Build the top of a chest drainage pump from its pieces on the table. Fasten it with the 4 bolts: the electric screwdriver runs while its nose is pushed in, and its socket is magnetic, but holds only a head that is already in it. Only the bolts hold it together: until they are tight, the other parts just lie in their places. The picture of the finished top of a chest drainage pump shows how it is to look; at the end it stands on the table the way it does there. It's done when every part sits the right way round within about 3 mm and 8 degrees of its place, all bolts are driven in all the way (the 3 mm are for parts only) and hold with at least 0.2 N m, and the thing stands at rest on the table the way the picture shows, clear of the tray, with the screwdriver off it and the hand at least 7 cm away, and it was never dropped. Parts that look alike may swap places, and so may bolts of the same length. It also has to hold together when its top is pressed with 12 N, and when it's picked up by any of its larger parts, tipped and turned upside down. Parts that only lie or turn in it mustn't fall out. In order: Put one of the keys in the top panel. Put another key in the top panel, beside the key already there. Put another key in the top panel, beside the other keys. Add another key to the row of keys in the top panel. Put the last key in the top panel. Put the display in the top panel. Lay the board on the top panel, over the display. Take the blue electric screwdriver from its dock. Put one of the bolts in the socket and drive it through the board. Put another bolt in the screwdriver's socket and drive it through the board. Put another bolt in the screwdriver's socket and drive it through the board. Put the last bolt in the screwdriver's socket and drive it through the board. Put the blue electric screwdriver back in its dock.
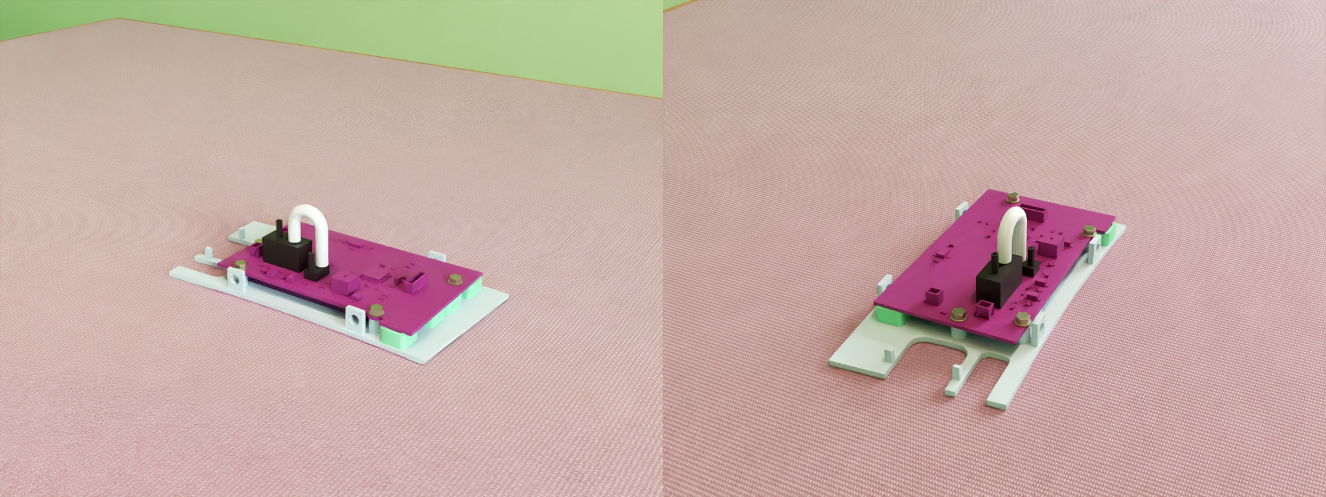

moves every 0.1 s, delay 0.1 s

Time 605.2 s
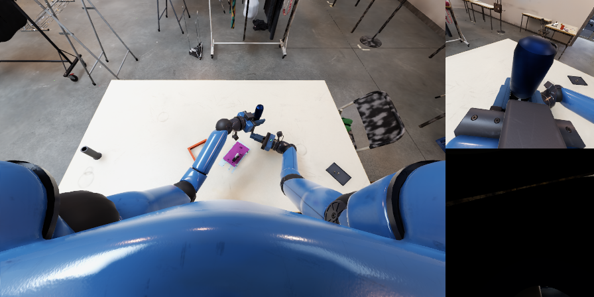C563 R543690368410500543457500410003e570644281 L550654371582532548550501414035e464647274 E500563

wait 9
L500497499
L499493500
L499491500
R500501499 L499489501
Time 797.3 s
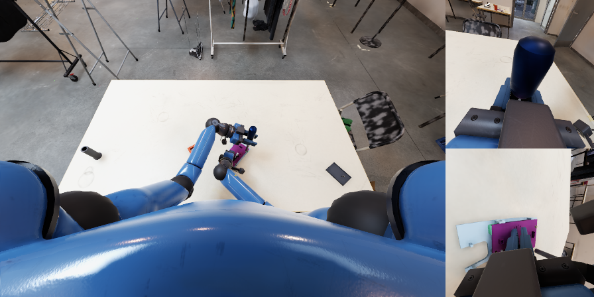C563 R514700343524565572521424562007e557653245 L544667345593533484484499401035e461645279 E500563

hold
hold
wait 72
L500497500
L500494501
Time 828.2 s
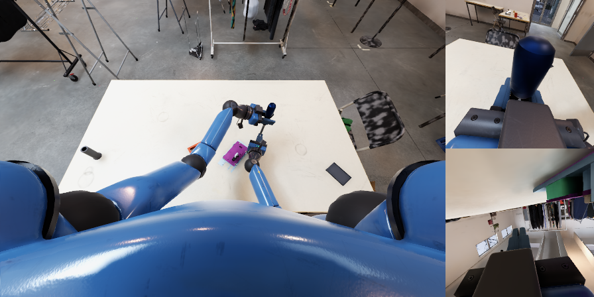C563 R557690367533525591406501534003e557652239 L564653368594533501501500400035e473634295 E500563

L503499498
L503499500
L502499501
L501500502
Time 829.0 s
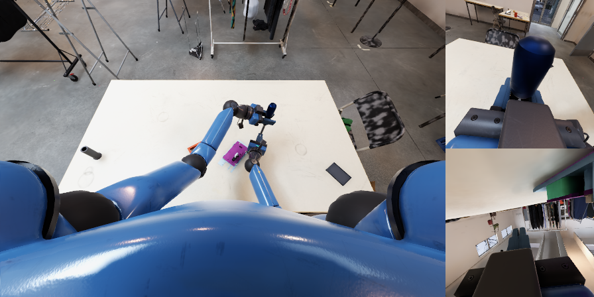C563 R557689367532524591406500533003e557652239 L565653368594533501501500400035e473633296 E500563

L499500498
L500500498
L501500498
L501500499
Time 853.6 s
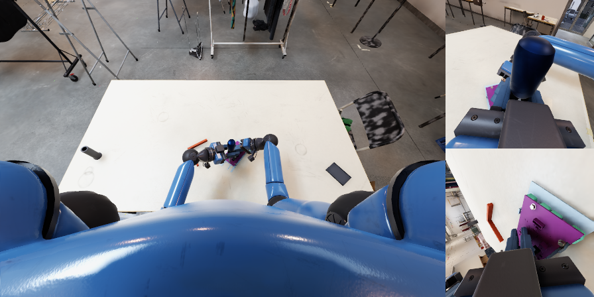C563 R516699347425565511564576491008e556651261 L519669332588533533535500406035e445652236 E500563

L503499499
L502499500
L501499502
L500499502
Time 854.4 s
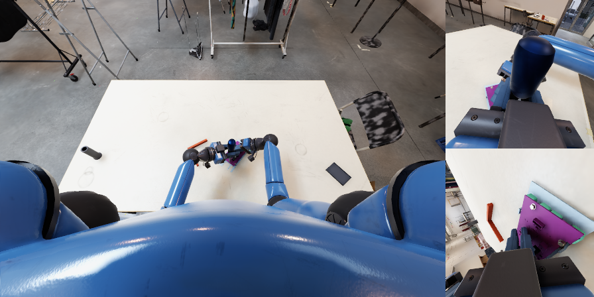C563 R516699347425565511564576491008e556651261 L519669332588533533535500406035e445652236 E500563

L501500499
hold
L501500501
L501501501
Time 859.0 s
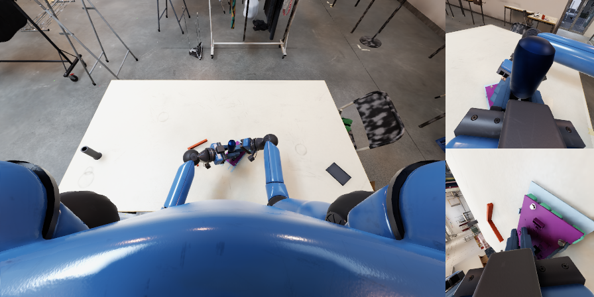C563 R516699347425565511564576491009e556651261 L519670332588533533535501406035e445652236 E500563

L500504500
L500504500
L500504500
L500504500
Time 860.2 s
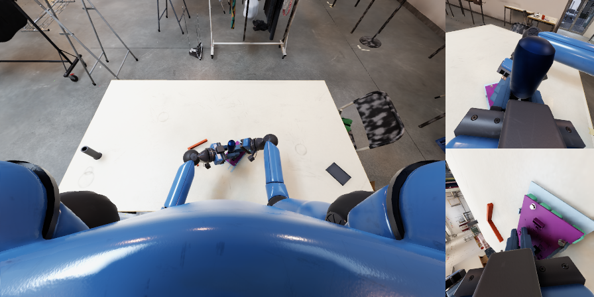C563 R516699348425565512564576491008e556651262 L519671333589533533535500406035e445652237 E500563

L501504500
hold
L500504500
hold
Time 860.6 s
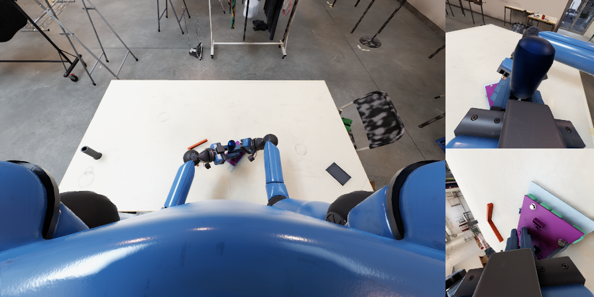C563 R516699348425565512564576491009e556651262 L519671333588533533535500406035e445652237 E500563

hold
L501504500
L501505500
hold
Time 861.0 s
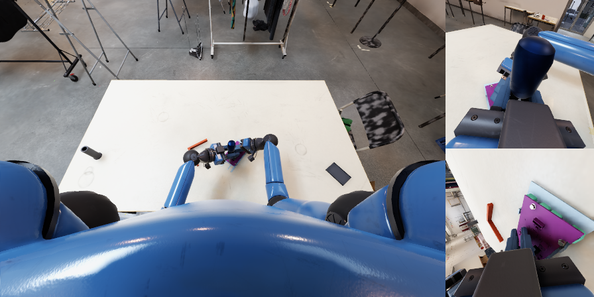C563 R516699348425565512564576491009e556651262 L519672333588533533535500406035e445652237 E500563

L500504500
hold
hold
hold
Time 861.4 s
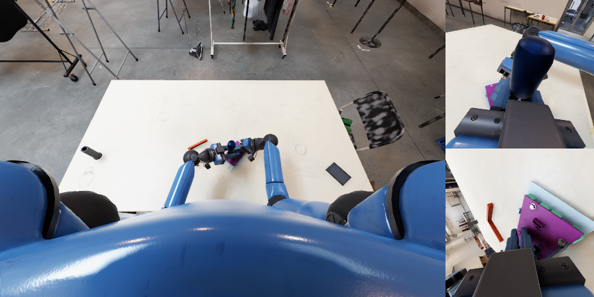C563 R516699348425565512564576491008e556651262 L519672333588533533535500406035e445652237 E500563

hold
hold
hold
hold
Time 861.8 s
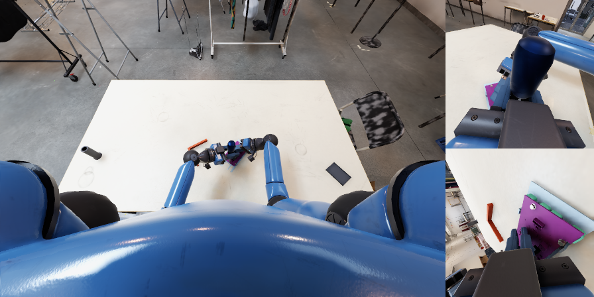C563 R516699348425565512564576491008e556651262 L519672333588533533535500406035e445652237 E500563

hold
hold
hold
hold
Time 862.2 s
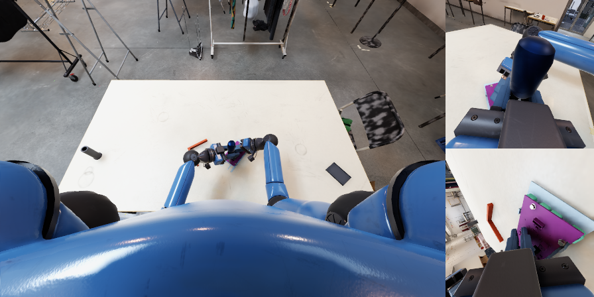C563 R516699348425565512564576491008e556651262 L519672333588533533535500406035e445652237 E500563

hold
hold
hold
hold
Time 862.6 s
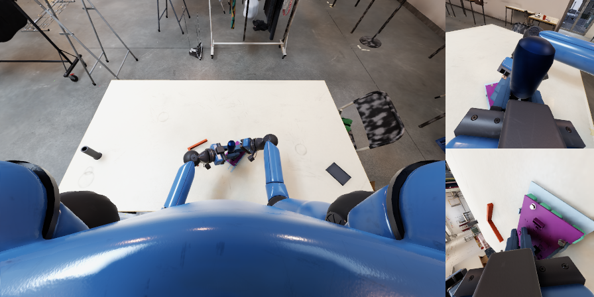C563 R516699348425565512564576491009e556651262 L519672333588533534535501406035e445652236 E500563

hold
hold
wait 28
L500501501
L500498501499499500500
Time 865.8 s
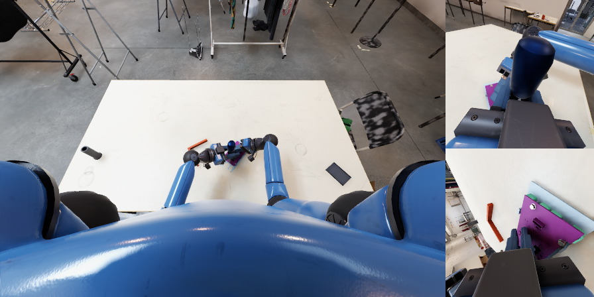C563 R516699348425565512564576491008e556651262 L519672333588533533535500406035e445652237 E500563

L500496501
L500495500
L500492500500500500500
L500491500
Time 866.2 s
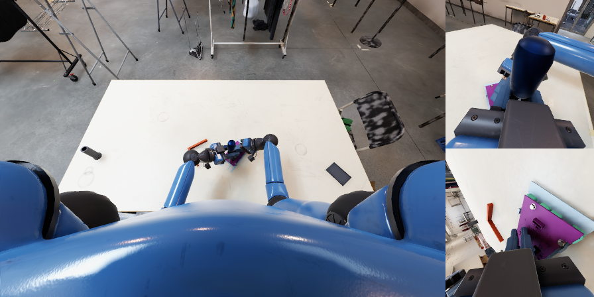C563 R516699347425565511564576490008e556651261 L519670332588533534536500407035e445652236 E500563

L500491500
L500493500
L500496501
hold
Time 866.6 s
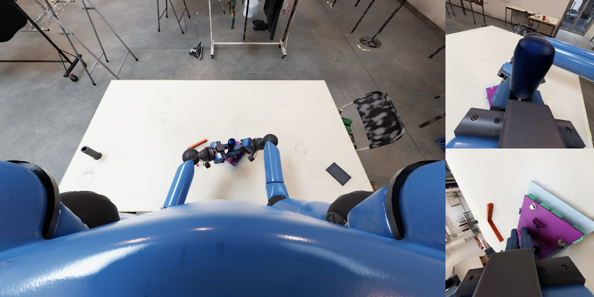C563 R516699347425565511564576491008e556651261 L519667332588533534536500407035e445652236 E500563

hold
hold
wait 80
R500503499 L500498500
R500500499 L499495500
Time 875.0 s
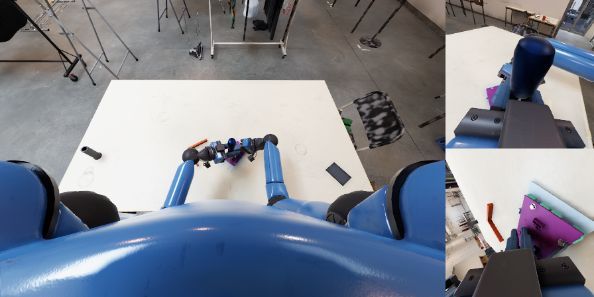C563 R516699347425565512564576491009e556651261 L519667333588533534536500407035e445652236 E500563

R500495500 L496492499500499500500
R500486501500499499500 L488488499500497500500
R500476503501497499540 L477486500500494500500
R502469507501495500540 L463489502500491500500
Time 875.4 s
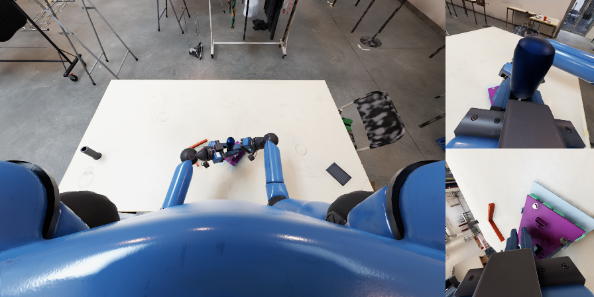C563 R516695347425565511565576491009e556651262 L515663332587533537539500408035e445651232 E500563

R503464511501493499540 L454492503500489500500
R504460516501491498540 L449494504500487500500
R504460518502489498540 L448495505500487501500
R504463518502489498534 L448495505501487501500
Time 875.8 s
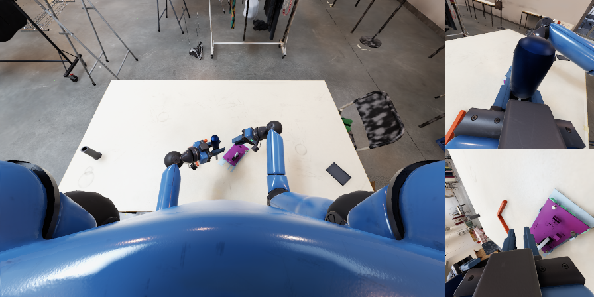C563 R517679354426567503567574501033e557648274 L494660333579533551554500416035e449650223 E500563

R503469515501491498500 L448493506501487501500
R502477511501494498500 L448489509502487501500
R501486506501497499500 L450486513504488501500
R500494503 L451482517505490502500
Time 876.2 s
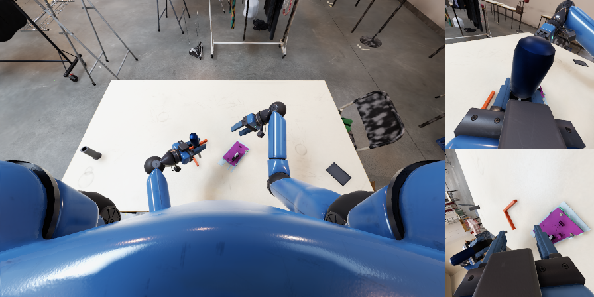C563 R518667359428569496568572510060e557644284 L471656336567532566570502428035e456649223 E500563

R500498500500499500500 L452480519505491503500
R500500500 L452479518506491504500
L452479516506491504500
L451481513504491503500
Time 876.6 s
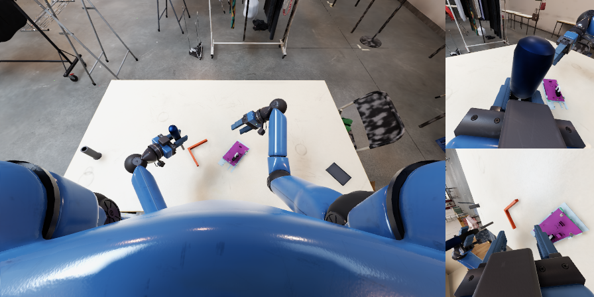C563 R518666360428569495568572511060e557644284 L449647344556529577578511439035e456651233 E500563

L450485508503490503500
L447490501501488502500
L446495496500488500500
L447500492498487499500
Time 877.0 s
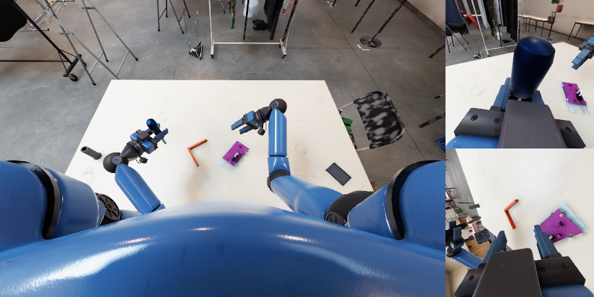C563 R518666360428569495568572511060e557644284 L424642345540528587588515455035e453652241 E500563

L449507490497485497500
L449513488496484495500
L449516486495484494500
L449516487496484494500
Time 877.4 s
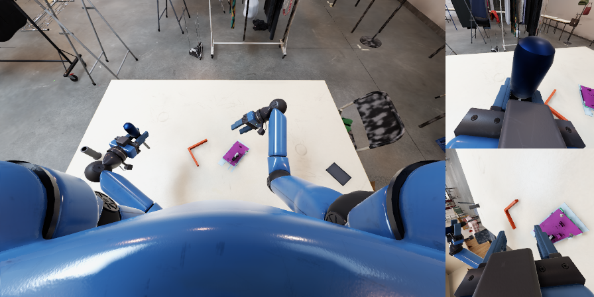C563 R518666360428569495568572511060e557644285 L401647340522531592597507475035e452652243 E500563

L449513489497484495500
L447507493498484496500
L445501497498485498500
L443497498499485499500
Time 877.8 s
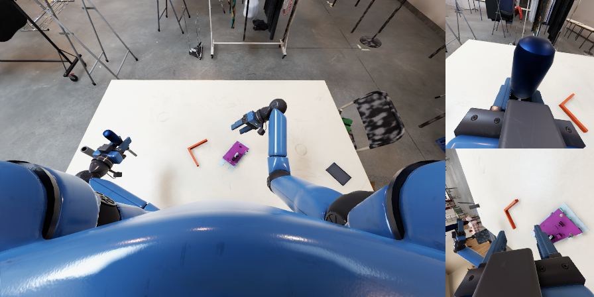C563 R518666360428569495568572511060e557644285 L381651336504533594600500495035e445652247 E500563

L443494498500486500500
L445494498500486500500
L446494499500486500500
L446495500500486501500
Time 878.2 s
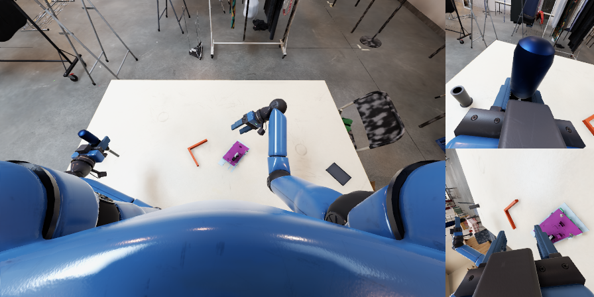C563 R519666360428569495568572511060e558644284 L357649335485534593599499516035e434651251 E500563

L446496500500486501500
L445495499500486500500
L446495498500486500500
L449495498500487501500
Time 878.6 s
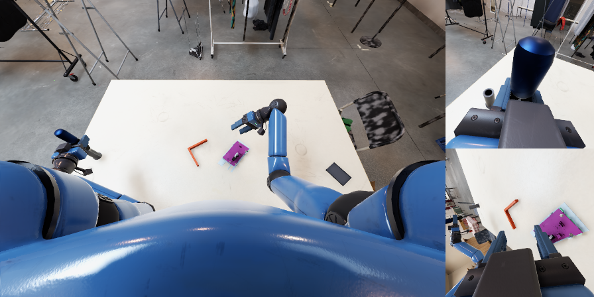C563 R519666360428569495568572511060e557644284 L333648335466534588593500536035e422648256 E500563

L457495498500488501500
L470495499500491500500
L482496500500495500500
L492497501
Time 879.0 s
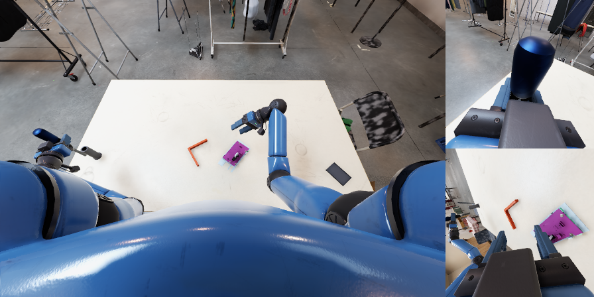C563 R519666360428569495568572511060e558644284 L316647334454533582587500549035e415645258 E500563

hold
hold
hold
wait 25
L498498503
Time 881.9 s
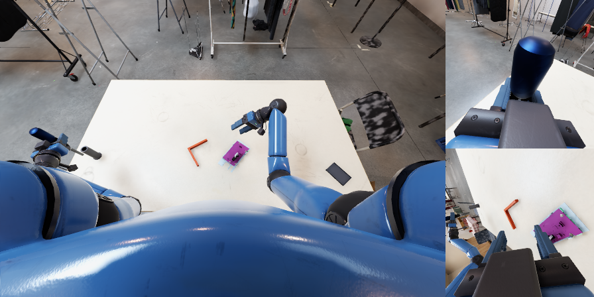C563 R519666360428569495568572511060e558644284 L315646334453533582587500550035e415645259 E500563

L495498509
L492497515
L489498519
L489497518
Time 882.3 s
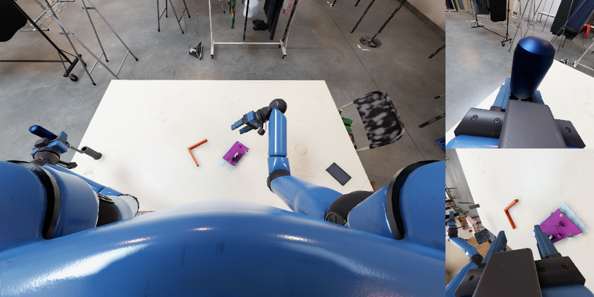C563 R519666360428569495568572511060e557644285 L312646340453533582587500550035e410643262 E500563

L492498514
L495499507
R501499499 L499499502
L501504500
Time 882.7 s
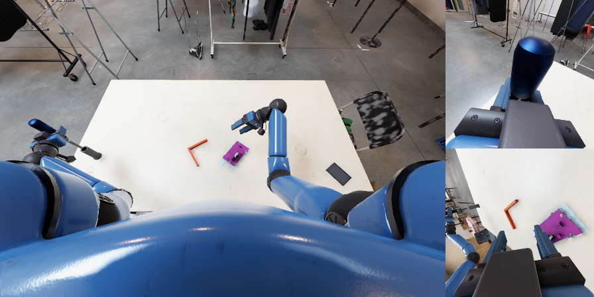C563 R519666360428569495568572511060e558644284 L308646345453533582587500550035e407641264 E500563

L500509500
L499515499
L499521499
L499529500
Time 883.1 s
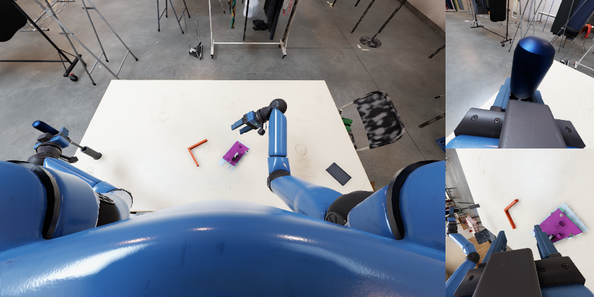C563 R519666360428569495568572511060e557644284 L308652345453533582587500550035e408641264 E500563

L500535501
L501535500
L501532499
L501523498
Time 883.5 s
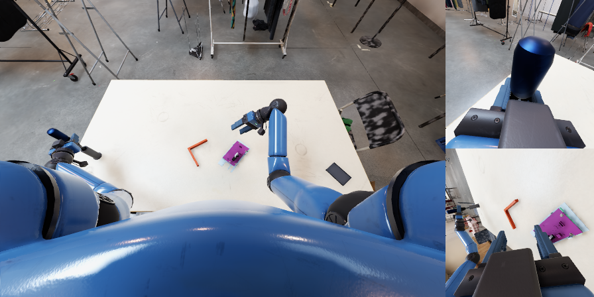C563 R519666360428569495568572511060e558644284 L308667345453533582587500550035e407641264 E500563

L501514498500500500500
L501508499
L501504499
L500502499
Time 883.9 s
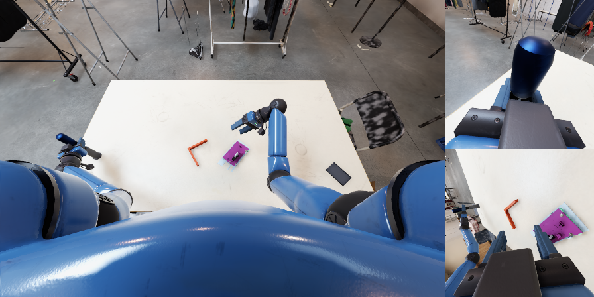C563 R518666360428569495568572511060e557644285 L308674345453533582587500550035e407641265 E500563

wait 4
L500501500500500500527
L500502500
hold
hold
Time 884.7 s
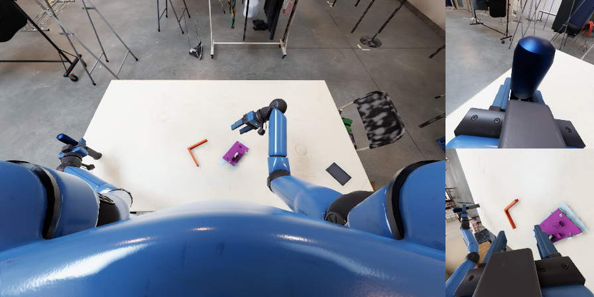C563 R519666360428569495568572511060e557644285 L308674345453533582587500550059e407641265 E500563

hold
L503498496
L506495489
L510492482
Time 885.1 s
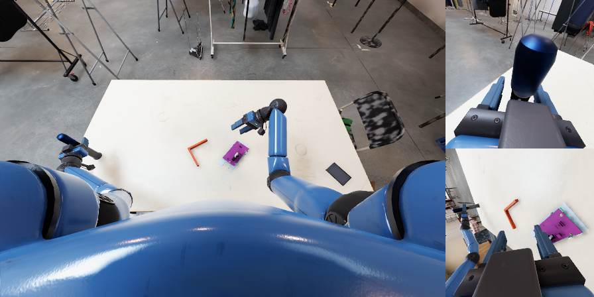C563 R519666360428569495568572511060e557644284 L309674344453533582587500550062e409642263 E500563

L514489477
L514490477
L510492482
L505495489
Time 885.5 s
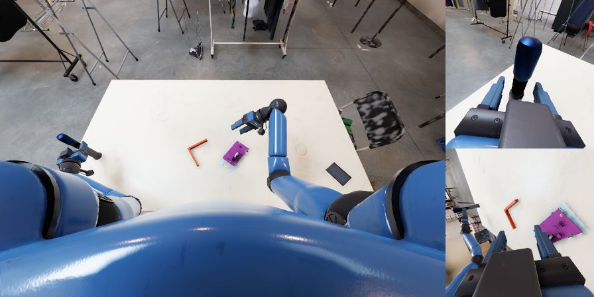C563 R518666360428569495568572511060e557644285 L315670335453533582587500550062e417646258 E500563

L502499496
hold
L500500500
hold
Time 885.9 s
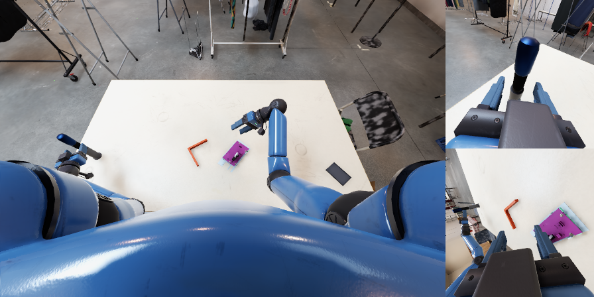C563 R519666360428569495568572511060e557644284 L316669333453533582587500550062e418647257 E500563

hold
hold
hold
hold
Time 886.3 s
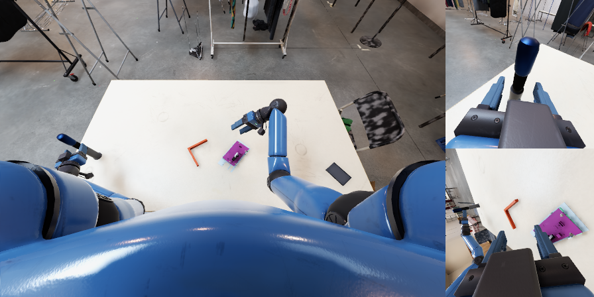C563 R518666360428569495568572511060e557644285 L315669333453533582587500550062e417647257 E500563

hold
hold
hold
hold
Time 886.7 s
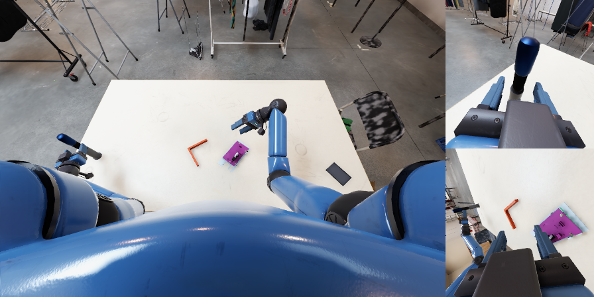C563 R519666360428569495568572511060e557644285 L316669333453533582587500550062e417647257 E500563

done
